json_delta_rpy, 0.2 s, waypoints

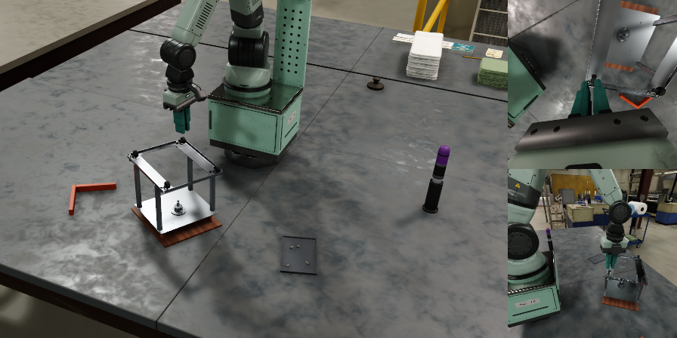R 330 -88 240, -4 1 -100, 98 -19 -4, 10. Camera 1627 648 1026, -79 -31 -53, -39 92 4

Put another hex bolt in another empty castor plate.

{"arm": {"position": {"x": 7.4, "y": 31.1, "z": 4.0}, "rotation": {"roll": 2.2, "pitch": 1.2, "yaw": 21.5}}}
